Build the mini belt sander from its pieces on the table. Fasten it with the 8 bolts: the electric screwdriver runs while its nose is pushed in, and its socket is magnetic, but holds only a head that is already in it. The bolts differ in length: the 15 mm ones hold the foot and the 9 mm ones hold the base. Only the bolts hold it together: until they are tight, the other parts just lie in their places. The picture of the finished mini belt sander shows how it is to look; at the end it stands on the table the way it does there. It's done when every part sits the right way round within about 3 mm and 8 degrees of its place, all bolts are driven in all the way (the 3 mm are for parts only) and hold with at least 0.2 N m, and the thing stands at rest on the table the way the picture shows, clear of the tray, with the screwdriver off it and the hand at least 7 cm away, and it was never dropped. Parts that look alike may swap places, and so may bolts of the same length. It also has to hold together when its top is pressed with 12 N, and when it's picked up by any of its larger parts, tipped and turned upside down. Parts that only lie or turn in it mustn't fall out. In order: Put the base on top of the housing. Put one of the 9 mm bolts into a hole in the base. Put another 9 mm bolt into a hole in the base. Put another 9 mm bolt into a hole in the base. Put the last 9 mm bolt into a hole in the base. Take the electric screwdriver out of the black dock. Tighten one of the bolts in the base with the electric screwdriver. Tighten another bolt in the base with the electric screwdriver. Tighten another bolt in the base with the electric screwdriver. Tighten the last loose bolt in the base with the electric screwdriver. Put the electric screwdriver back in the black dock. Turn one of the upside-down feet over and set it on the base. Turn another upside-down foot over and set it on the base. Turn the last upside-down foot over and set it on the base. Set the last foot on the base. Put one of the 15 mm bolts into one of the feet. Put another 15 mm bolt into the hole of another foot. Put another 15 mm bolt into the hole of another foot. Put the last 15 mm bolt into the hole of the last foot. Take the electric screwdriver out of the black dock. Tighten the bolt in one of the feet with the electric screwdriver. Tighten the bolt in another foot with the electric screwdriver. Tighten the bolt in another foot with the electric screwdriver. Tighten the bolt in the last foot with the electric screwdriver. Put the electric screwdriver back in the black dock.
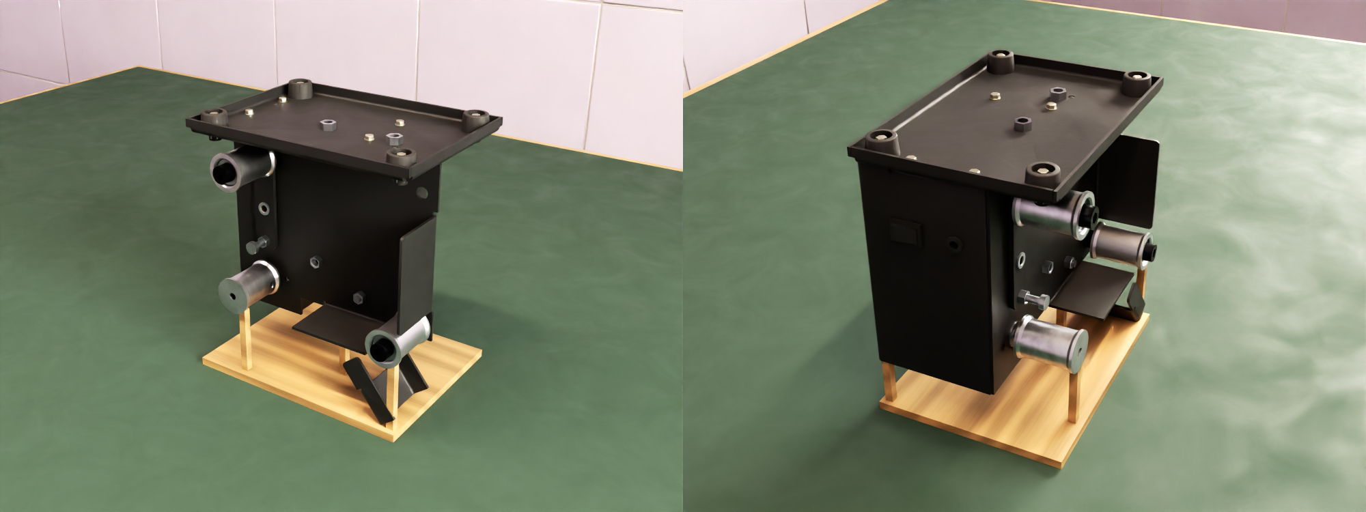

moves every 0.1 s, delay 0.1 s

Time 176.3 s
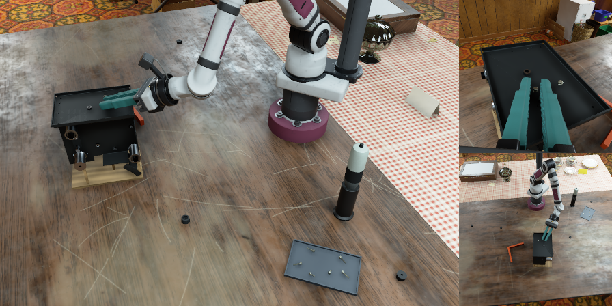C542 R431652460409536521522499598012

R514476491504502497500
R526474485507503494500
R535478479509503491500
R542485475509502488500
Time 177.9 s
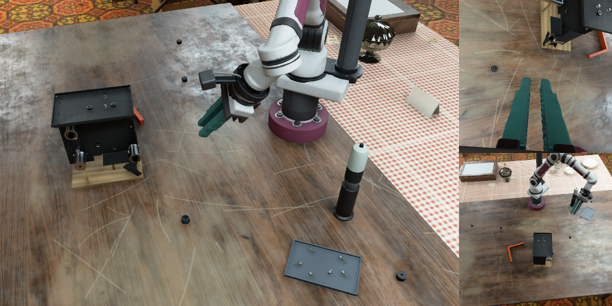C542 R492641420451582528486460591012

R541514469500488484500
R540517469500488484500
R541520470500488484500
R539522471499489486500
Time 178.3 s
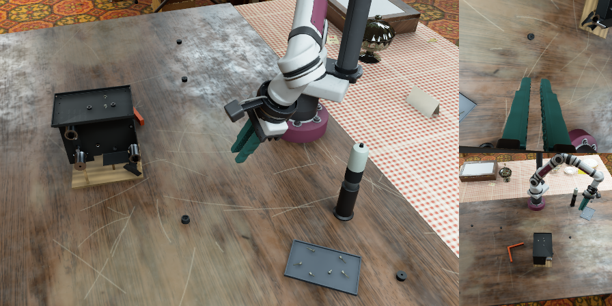C542 R510647407467592522462466586012

R538525472499489487500
R535529474499489487500
R533532476498490488500
R532534477498491489500
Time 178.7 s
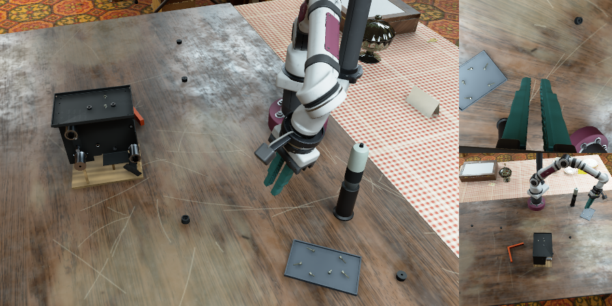C542 R526657395482597518443475578012

R531537478498492489500
R530539480498492489500
R530541481497493490500
R530542483497494491500
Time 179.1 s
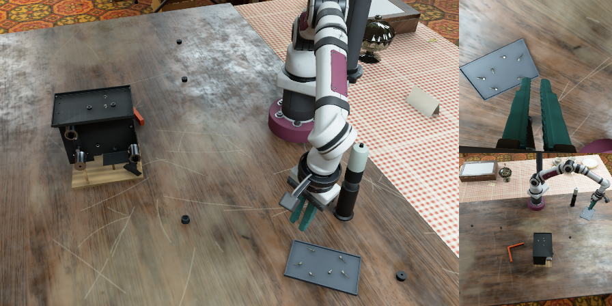C542 R539672386495599515430486570012

R529541487497495492500
R526538491498496493500
R520533494498497494500
R514527495498498496500
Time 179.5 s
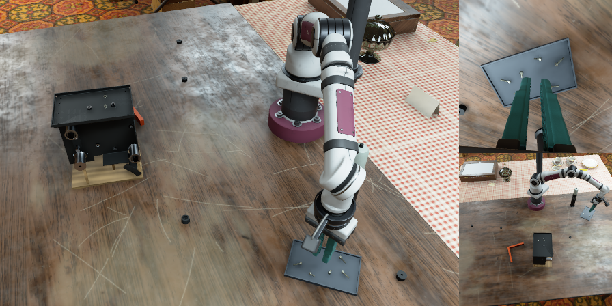C542 R551689380505599513424496564012

R508521497
R503515499499500499500
hold
R500503500
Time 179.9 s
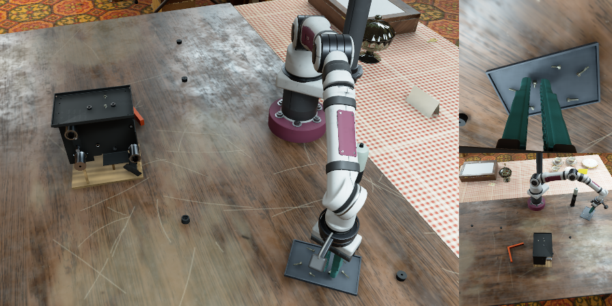C542 R555698379508599511422499563012

hold
hold
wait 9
R500502500
R500504500
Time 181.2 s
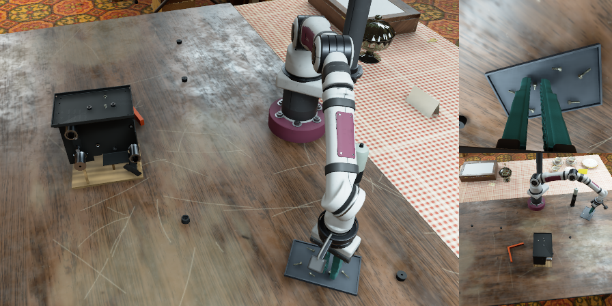C542 R555699379509599511422500563012

R500504500
R500503500
R500503500
R500504500
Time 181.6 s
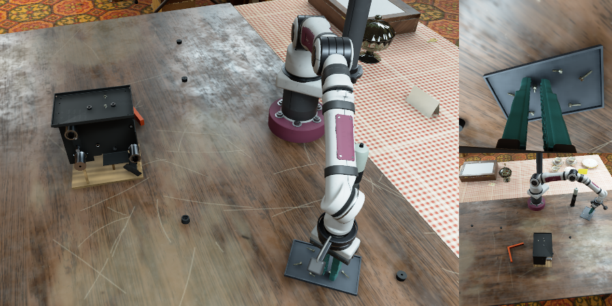C542 R555701379509599511422500563012

hold
R500503500500500500488
hold
hold
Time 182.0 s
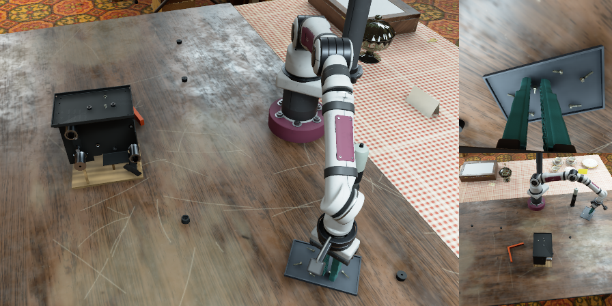C542 R555701379509599511422500563011

hold
R499502501
R499500501
R499496501
R500492501
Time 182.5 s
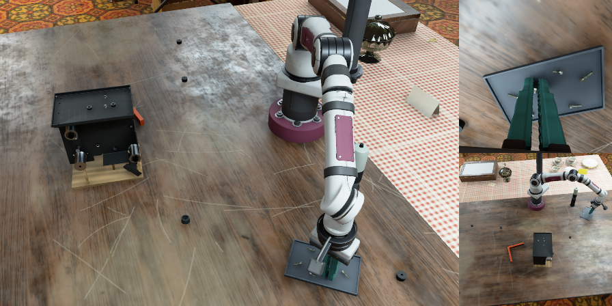C542 R555701379509599511422500563006

R500491500
R500495500
hold
hold
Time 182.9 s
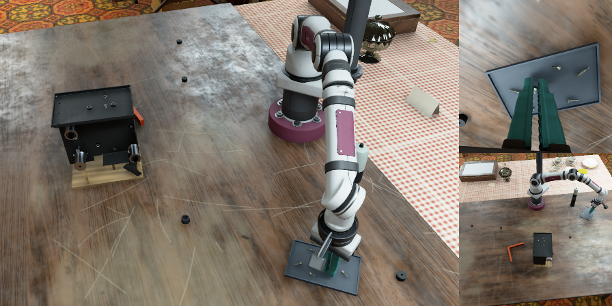C542 R555698379509599511422500563006

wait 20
R499496500
R497488500
R491479500500501502500
R482471500500502505500
R473465502500504506500
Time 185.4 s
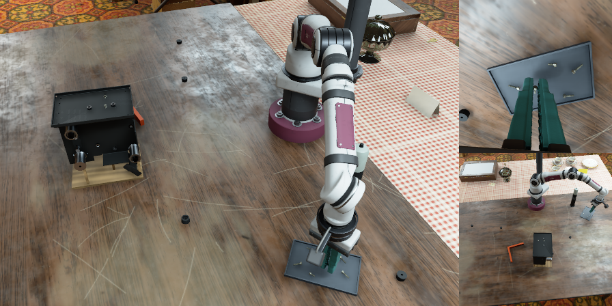C542 R553693379508599511423499564006

R468461505501505507500
R465460508501506509500
R464461511501506510500
R463463513500507510500
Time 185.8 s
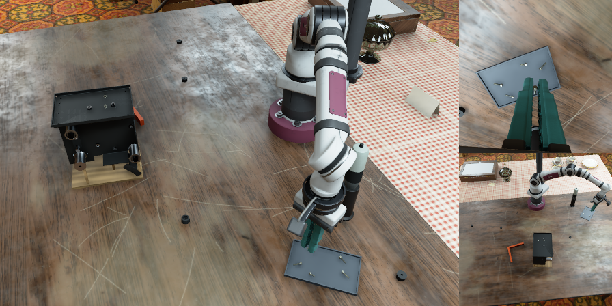C542 R540677380499600510428492569006

R463466514500508510500
R462468515500509511500
R462469516500509511500
R461471518500509511500
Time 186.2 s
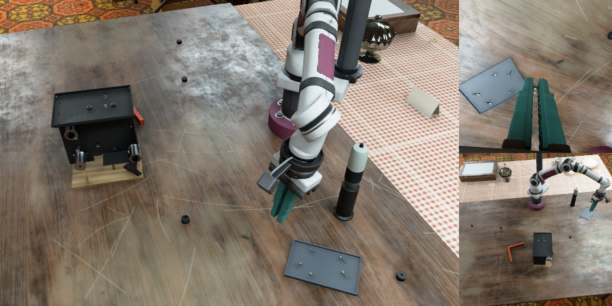C542 R525662386486599510438484577006

R460474520500510512500
R459476522500511513500
R456476524500511513500
R455478524499511514500
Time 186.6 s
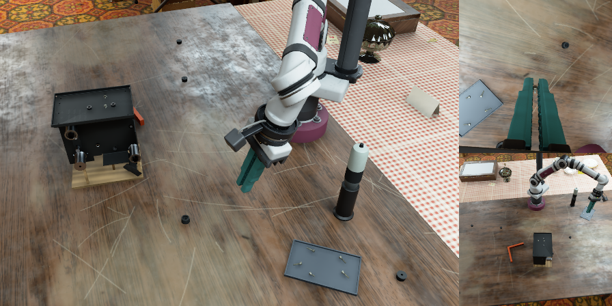C542 R508651395471595511453476585006

R456480524499511515500
R456483525499511515500
R457486526498510515500
R456488527497509515500
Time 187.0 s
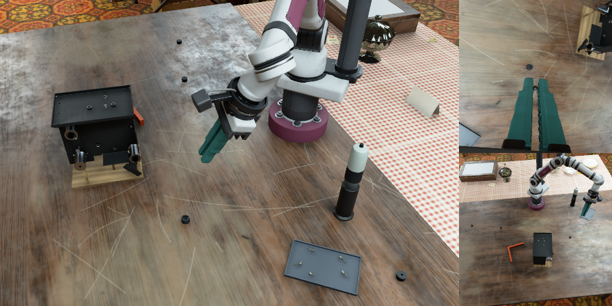C542 R489642405456588515472470591006

R456490527497509515500
R455493527497509516500
R454494527497508516500
R454495527497507516500
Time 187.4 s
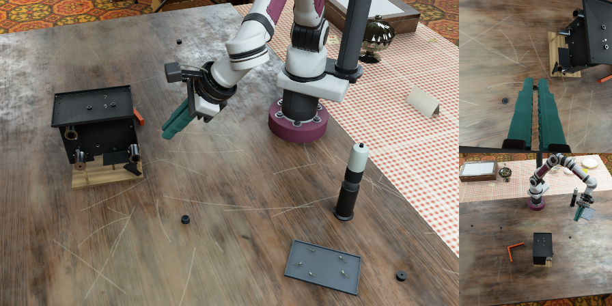C542 R471638417440578518491471595006

R453495528496507516500
R453496529495506516500
R454497530495505516500
R455499530495504515500
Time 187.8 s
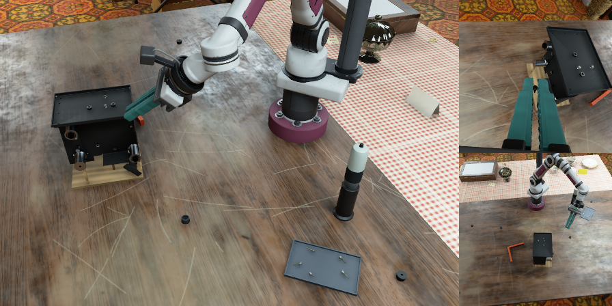C542 R451636429426564521507477597006

R455500530494503514500
R456501530494501514500
R457502531493500513500
R459505531493500511500
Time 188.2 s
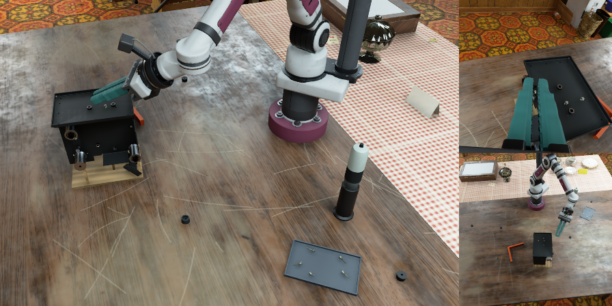C542 R432636442415549519515487598006

R462510530493499510500
R464515530493498508500
R465518530493498506500
R469520527494498504500
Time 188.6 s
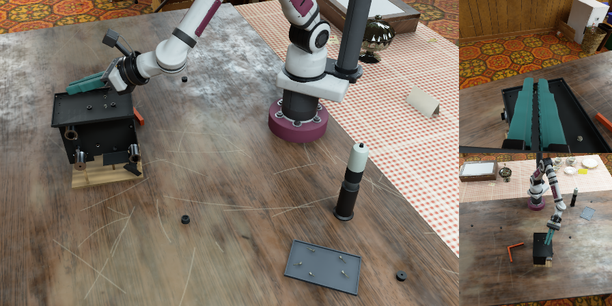C542 R415639455408538514514500599006

R476522521496498502500
R485521513497499501500
R492518505
R497512501
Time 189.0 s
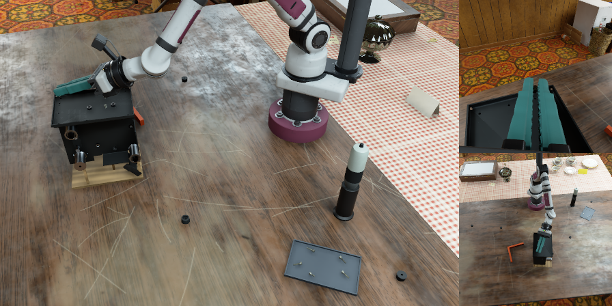C542 R404648464407535509512507599006

hold
hold
hold
hold
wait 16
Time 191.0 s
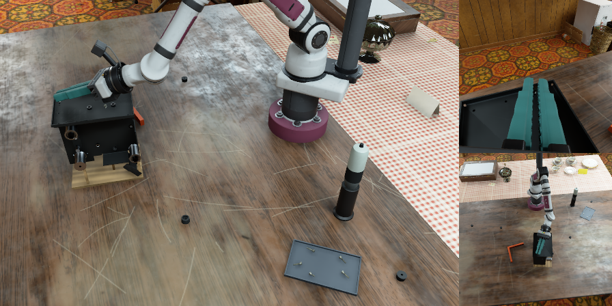C542 R404651464407535509512507599006

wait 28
R499501500
R499502500
R499502500
hold
R499501500
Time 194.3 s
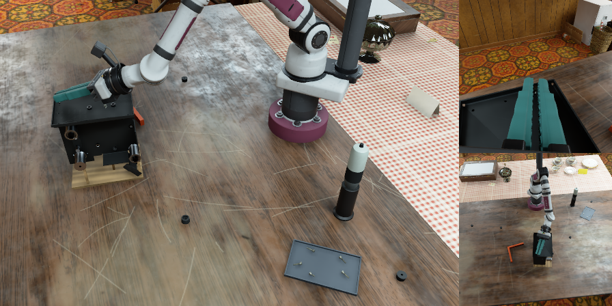C542 R403651464407535509512507599006

hold
R500501500
R500502500
R500502499
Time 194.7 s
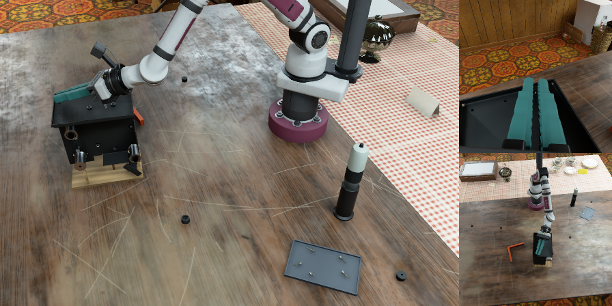C542 R403652464407535509512507599006

R500502499
hold
hold
hold
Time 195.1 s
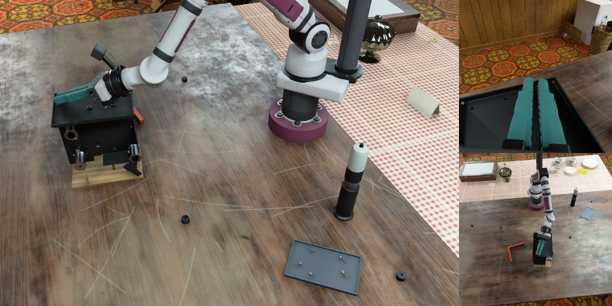C542 R403653464407535509512507599006

hold
hold
hold
hold
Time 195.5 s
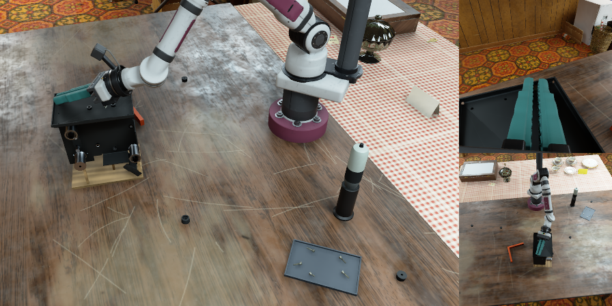C542 R403653464407535509512507599006

hold
hold
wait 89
R500501500
R500501499500500500514
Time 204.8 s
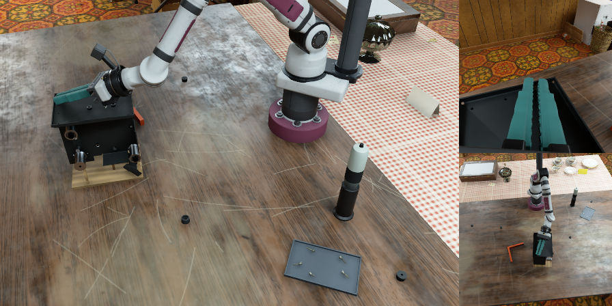C542 R403653464407535509512507599006

R500500499500500500506
hold
R500500500
hold
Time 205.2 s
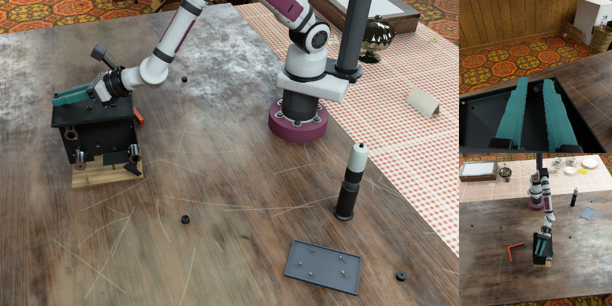C542 R403653464407535509512507599020

hold
R500496500
R501488500
R508481496499502499500
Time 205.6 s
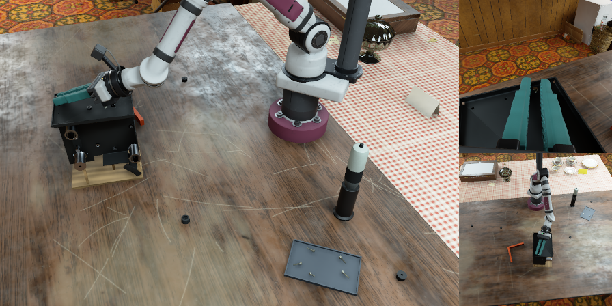C542 R403652464407535509512507599012

R520479490496504497503
R531480484494506495500
R538483480493507493500
R543486477492508492495
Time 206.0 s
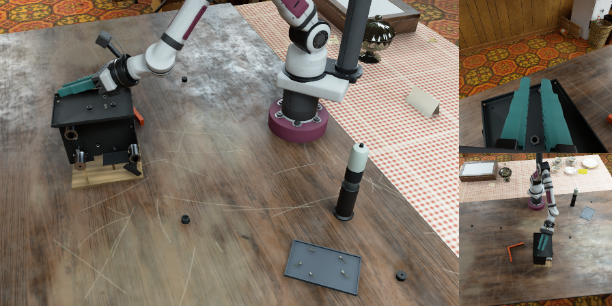C542 R411644460409539512517512598015

R547490475492508491500
R548495475492508489500
R548499474492507488500
R547501473492506487500
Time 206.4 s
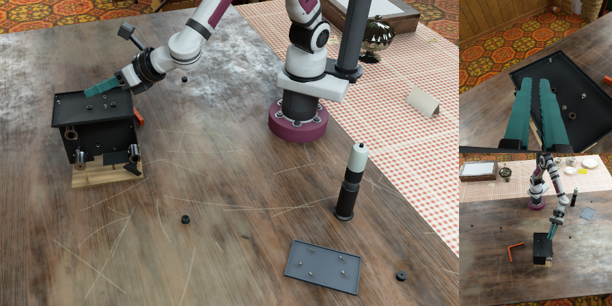C542 R430639450416551516530520593010

R545502473493505486500
R545503472493504486500
R546503470494503486500
R546503470494503486500
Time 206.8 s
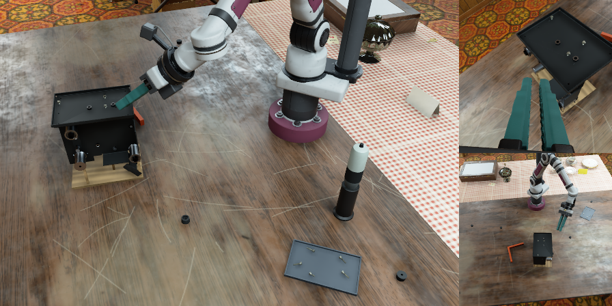C542 R450639438428567515541524588010

R547503470494502485500
R546505470494501485500
R546508470495501485500
R545510470495500485500
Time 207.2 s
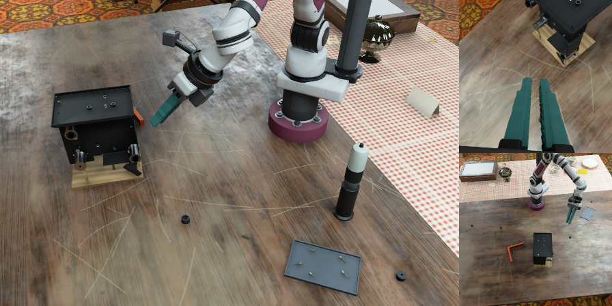C542 R469640425443581511548522585010

R545512469496499485500
R544513470496499485500
R544514472496498486500
R544516473496497487500
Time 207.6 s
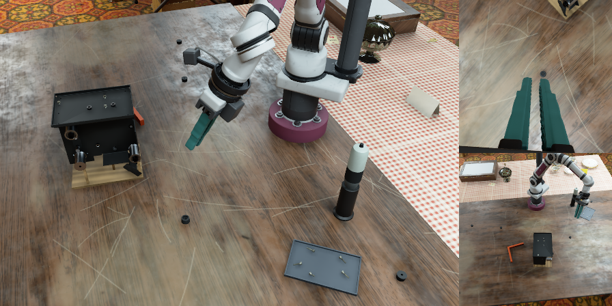C542 R488645412460592506552517584010

R544518474496497487500
R542521475497498487500
R540524475497498487500
R540528476497497488500
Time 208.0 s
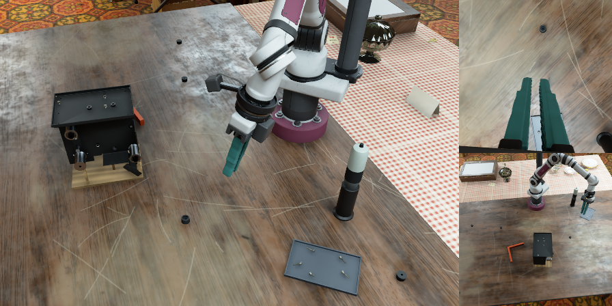C542 R506652401477597501552512585010

R540531477497497489500
R538533478497498489500
R536536478497499490500
R533538479498500491500
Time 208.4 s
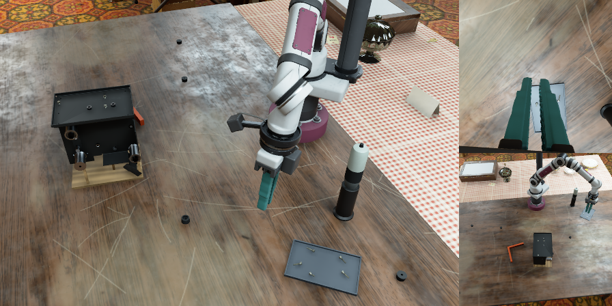C542 R523665391492600497550507586010

R531539481498500491500
R529539484498501491500
R528540487498501492500
R524538490498502494500
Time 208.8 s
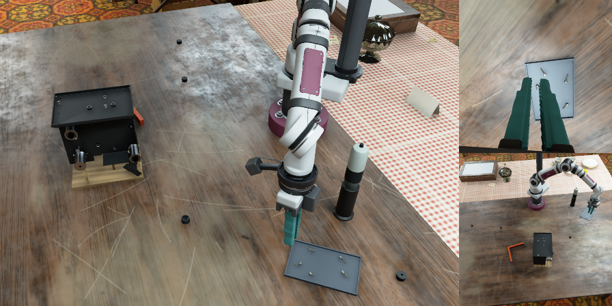C542 R536681383505600495551502586010

R519533493498502496500
R513527496498501497500
R507521498
R503513500
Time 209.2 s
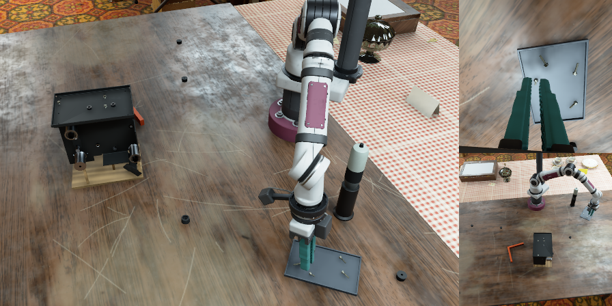C542 R544695379511599493553500585010

hold
R500501500
hold
hold
hold
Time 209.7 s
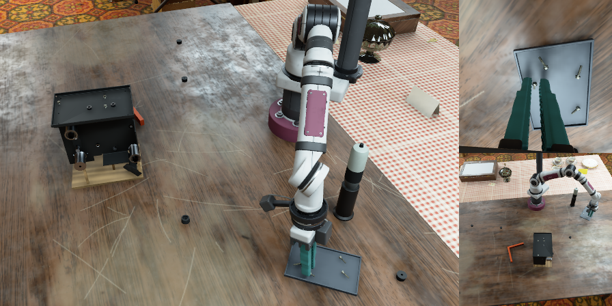C542 R545698379511599492553500585010

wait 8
R500502500
R500505500
hold
R500501499
hold
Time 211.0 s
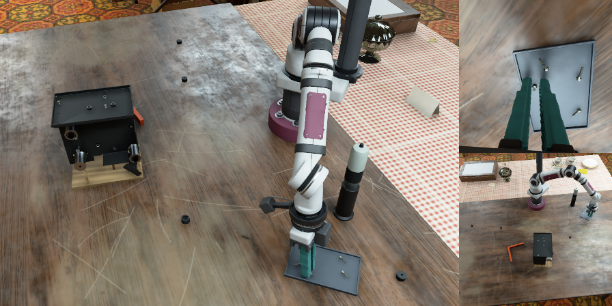C542 R545700379511599492553500585010

R500501500
R500502501
R500503501
R500503500
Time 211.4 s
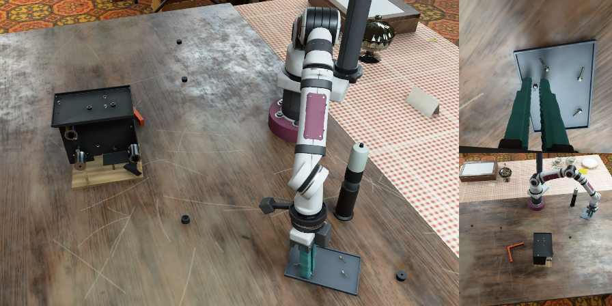C542 R545700379511599492553500585010

R501503500
hold
R500501500
hold
